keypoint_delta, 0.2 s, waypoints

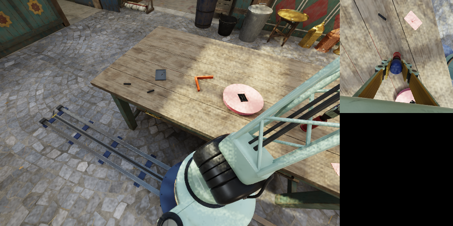R 751 490 345, 2 100 1, -84 2 -54, 37. Base. Camera 663, 0 83 56, 100 0 0

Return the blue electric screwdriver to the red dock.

R500502500492501495508500505
